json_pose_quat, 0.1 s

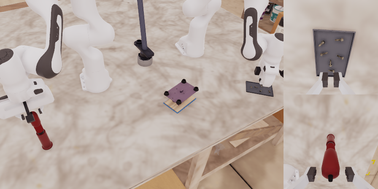R 347 -724 989, 0 0 -100, 0 -100 0, 58. L 546 455 822, 0 0 -100, 75 -66 0, 11. Camera 1108 -635 1705, -63 34 -70, 48 88 0
{"right": {"position": [0.347, -0.724, 0.989], "rotation": [0.001, -1.000, -0.001, -0.001], "gripper": 0.058}, "left": {"position": [0.546, 0.455, 0.822], "rotation": [0.000, -0.912, -0.410, 0.000], "gripper": 0.011}}

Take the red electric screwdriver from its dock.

{"right": {"position": [0.347, -0.724, 0.977], "rotation": [0.000, -1.000, 0.000, -0.002]}, "left": {"position": [0.547, 0.455, 0.822]}}
